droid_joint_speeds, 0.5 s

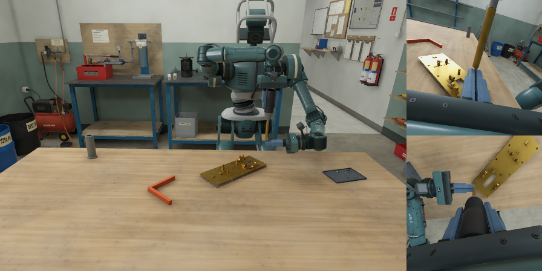R joints 110 9 -95 74 -71 94 -118, 489 1 1056, 1 0 -100, 5 -100 0, 37. L joints 38 18 -34 66 -64 81 -87, 489 12 881, -21 -97 -12, -98 21 0, 2. Torso joints 359. Base. Camera 1585 -283 1347, -93 1 -37, 0 100 0

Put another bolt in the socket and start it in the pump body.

[0.00, 0.00, 0.00, 0.01, 0.00, 0.00, 0.00, 0.75, -0.04, -0.08, 0.07, -0.15, 0.13, 0.07, -0.14, 0.99, 0.000, 0.000, 0.000, 0.000]
